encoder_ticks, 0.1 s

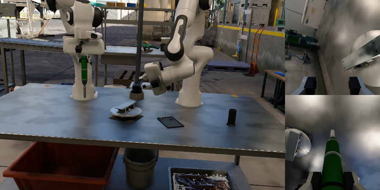R joints 78 -25 -57 133 -23 64 34, 508 -230 1090, -1 0 -100, 1 -100 0, 30. L joints -12 -3 35 155 102 63 -37, 397 64 967, 0 -94 -34, -41 31 -86, 44. Camera 1883 149 1309, -96 -6 -27, -7 100 4
2931,1759,1404,3558,1784,2779,2432,30,1915,2018,2446,3810,3211,2767,1629,44

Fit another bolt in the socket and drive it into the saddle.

2904,1787,1368,3540,1798,2765,2466,0,1923,2003,2453,3813,3185,2709,1447,42
